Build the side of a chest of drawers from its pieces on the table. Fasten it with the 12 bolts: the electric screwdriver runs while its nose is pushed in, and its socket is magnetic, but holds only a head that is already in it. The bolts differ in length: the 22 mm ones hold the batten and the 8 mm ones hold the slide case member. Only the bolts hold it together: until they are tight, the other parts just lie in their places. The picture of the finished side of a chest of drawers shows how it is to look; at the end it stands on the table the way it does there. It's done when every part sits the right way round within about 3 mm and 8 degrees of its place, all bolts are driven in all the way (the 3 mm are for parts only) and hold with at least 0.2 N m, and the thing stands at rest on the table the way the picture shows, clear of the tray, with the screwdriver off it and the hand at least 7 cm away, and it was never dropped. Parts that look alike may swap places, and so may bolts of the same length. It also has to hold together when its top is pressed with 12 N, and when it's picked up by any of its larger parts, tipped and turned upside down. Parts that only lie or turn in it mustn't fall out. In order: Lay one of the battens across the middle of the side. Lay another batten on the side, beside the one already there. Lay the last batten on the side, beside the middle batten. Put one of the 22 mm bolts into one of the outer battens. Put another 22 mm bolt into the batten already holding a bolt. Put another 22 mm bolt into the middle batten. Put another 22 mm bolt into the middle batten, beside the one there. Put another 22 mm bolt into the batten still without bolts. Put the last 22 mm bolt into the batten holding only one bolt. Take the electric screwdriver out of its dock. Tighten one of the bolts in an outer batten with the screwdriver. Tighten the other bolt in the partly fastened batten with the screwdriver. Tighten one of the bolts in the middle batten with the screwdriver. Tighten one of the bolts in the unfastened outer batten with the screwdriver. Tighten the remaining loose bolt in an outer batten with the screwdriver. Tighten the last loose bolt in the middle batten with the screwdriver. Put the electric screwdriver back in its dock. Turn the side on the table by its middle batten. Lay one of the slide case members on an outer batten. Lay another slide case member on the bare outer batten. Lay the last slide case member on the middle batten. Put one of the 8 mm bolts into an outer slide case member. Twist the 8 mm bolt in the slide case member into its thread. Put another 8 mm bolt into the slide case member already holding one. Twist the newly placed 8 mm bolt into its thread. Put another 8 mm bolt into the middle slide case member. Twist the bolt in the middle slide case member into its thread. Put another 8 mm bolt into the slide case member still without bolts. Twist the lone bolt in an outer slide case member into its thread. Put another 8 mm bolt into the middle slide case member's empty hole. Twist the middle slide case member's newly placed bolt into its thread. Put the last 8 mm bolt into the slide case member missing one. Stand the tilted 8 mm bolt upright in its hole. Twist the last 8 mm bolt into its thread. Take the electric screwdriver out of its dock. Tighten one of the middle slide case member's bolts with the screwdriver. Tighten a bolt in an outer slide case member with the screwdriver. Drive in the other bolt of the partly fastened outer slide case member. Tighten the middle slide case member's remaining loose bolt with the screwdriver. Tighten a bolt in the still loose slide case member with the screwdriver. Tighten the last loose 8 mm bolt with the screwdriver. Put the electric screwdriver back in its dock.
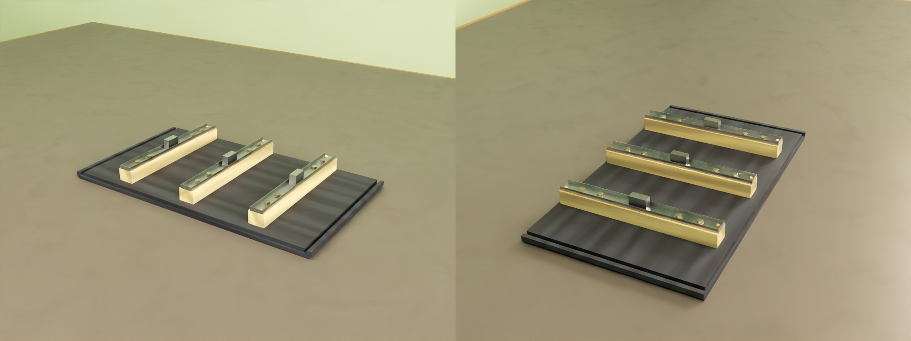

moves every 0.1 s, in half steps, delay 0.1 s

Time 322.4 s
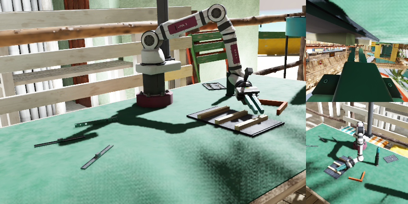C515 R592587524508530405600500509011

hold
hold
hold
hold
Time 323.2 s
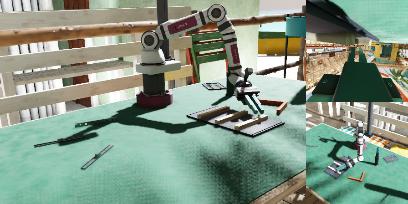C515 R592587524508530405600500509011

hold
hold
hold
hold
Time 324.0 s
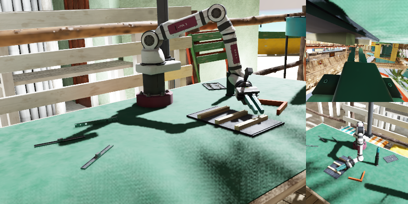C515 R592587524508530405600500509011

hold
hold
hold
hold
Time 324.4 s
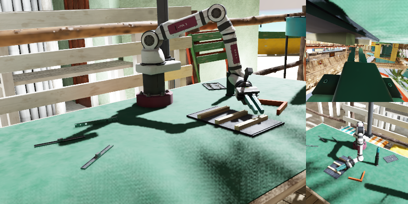C515 R592587524508530405600500509011

hold
hold
hold
hold
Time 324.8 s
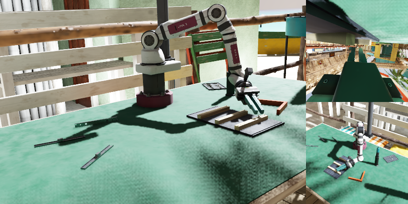C515 R592587524508530405600500509011

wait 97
R500492500
R502478502
R507460513502498502500
R517446530507494505500
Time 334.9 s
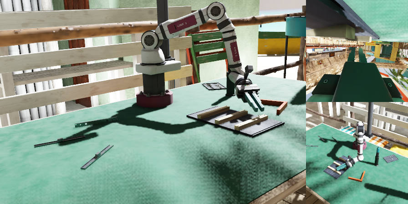C515 R592584524508531405600500509011

R529440549509490509500
R539442564511488513500
R544444574514486517500
R545442578516484516500
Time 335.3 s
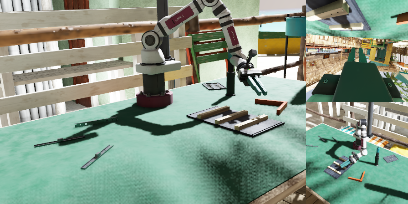C515 R597573534512537408599505515011

R543442580516484516500
R539444582516482516500
R535446585516482516500
R531446587518482518500
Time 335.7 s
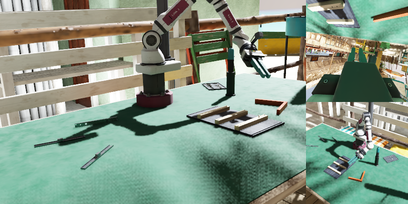C515 R607559553518550415594516530011

R528450590518482518500
R526454594518482518500
R523458598518482518500
R519460599518482518500
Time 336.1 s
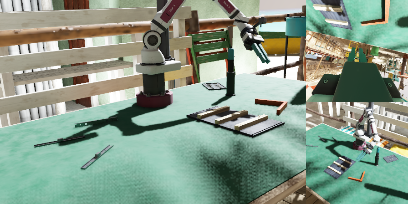C515 R612549572521563425587524544011

R515464601520480520500
R507470606520480520500
R502480608520480520500
R497488607520478520500
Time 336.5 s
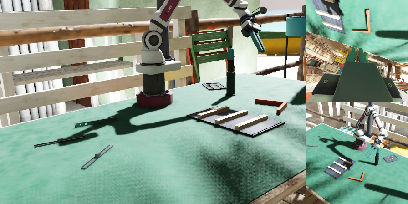C515 R614542594521575437576528559011

R493496605520478522500
R489506606520478522500
R483516606522478522500
R477524603522480522500
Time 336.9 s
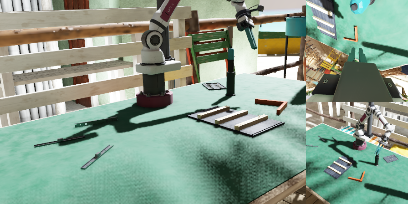C515 R613542617517586451561530574011

R472534600522480522500
R468540598522480520500
R466546596520480520500
R462554593520480520500
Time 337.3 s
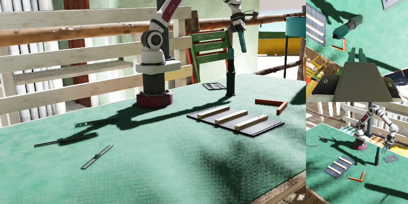C515 R606549638510594466545526585011

R459558585520482520500
R456560579520482520500
R456562575520482520500
R451566570520482518500
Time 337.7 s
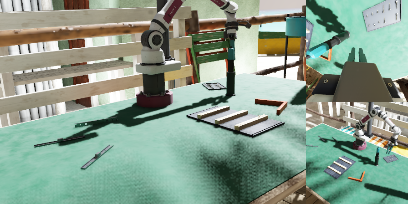C515 R599559653501597478531521593011

R449568566520482518500
R447570566518482518500
R446572562518484518500
R444572556518484518500
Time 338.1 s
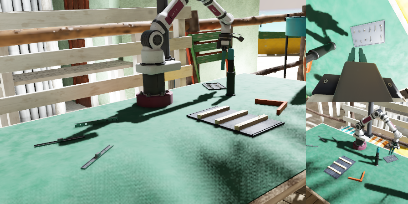C515 R587575669489599490514511598011

R449570550518486516500
R459566545515488512500
R471558531511492509500
R485544514
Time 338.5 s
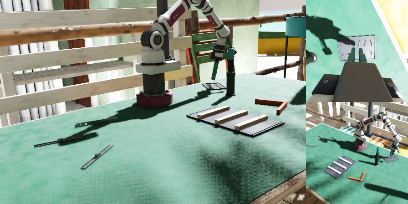C515 R578588679479598498505503600011

R496528504
R500512500502500500500
R500504500
hold
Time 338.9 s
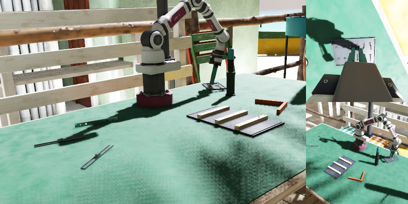C515 R576595680477597500503500600011

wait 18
R500502500500498500500
R500506500500496500500
R500508500500494500500
R500508500
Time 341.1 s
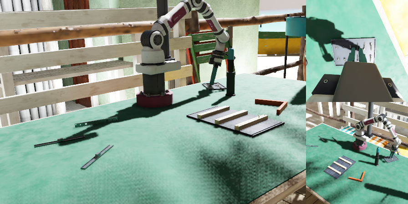C515 R576595680477597500502500600011

R500508500
hold
hold
R500500502500500500489
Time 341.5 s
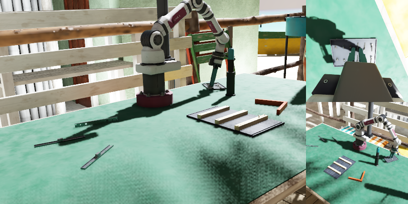C515 R576597680477597500500500600011

hold
R500500500
hold
hold
hold
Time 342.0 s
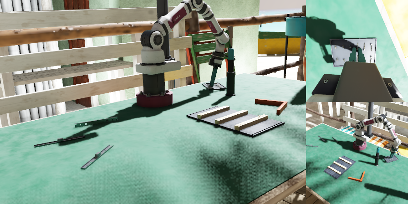C515 R576597680477597500500500600006

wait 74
R500498500
R502484498
R508470495500502498500
R531468485495506494500
R555472470489510491500
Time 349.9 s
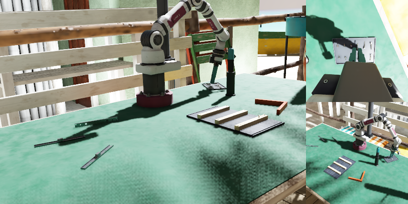C515 R577593680479598500501500600006

R578482457485514488500
R591490450482516482500
R592494442482516480500
R590496436482518480500
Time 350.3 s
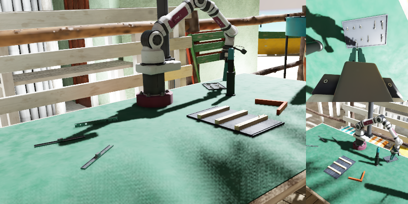C515 R594589670488599491512510599006

R587496430482518480500
R582494423482518478500
R578492417482518478500
R573492414480518478500
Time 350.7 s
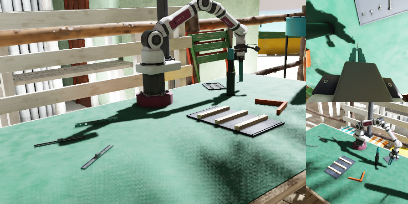C515 R612588655499598480528519594006

R567492408480518478500
R558492405480520480500
R550492402480520480500
R543492399480518480500
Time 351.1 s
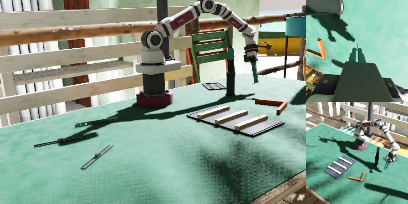C515 R624586638508594468542526587006

R537494393482518480500
R530494388482518480500
R520494383480518480500
R512494384480520480500
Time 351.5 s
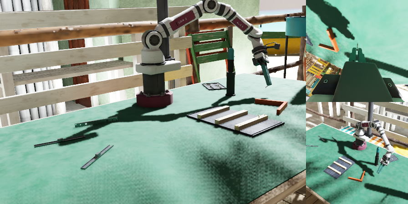C515 R632584615516588455557529577006

R504496387480520480500
R496498388480518480500
R486498389482518482500
R478496392482518482500
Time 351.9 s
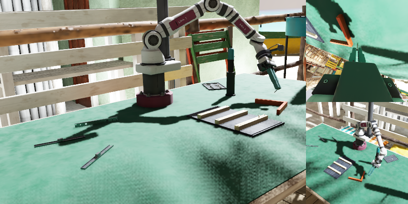C515 R633583588521577440573529562006

R469496395482518482500
R461494396482518484500
R455492396482518484500
R449492399482518484500
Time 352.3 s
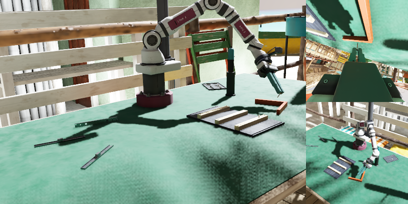C515 R626582565522566428583525549006

R445494401482518484500
R440494406482518484500
R432496411484518484500
R427496415484516486500
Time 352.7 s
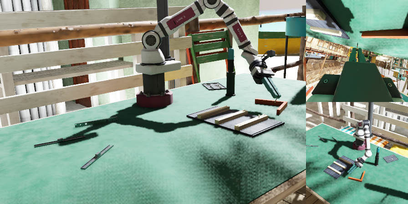C515 R614580545520554419592519535006

R421498418484516486500
R417498420484518486500
R412500425484518486500
R408498429484516486500
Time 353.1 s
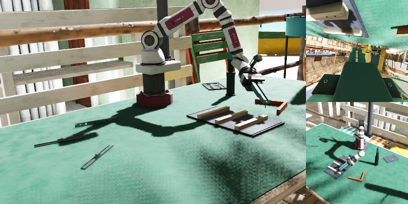C515 R600580529516545412596512524006

R408496431484516486500
R413500437487514487500
R430510451489510491500
R452520469491508495500
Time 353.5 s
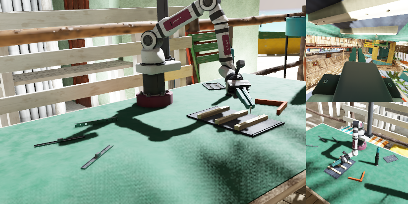C515 R581579515511534407599504513006

R476526486
R492526497500502498500
R498516500
R500506500500500500500
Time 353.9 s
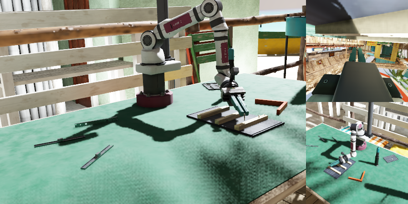C515 R575584511509530405600501510006

hold
hold
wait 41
R500504500
R500506500
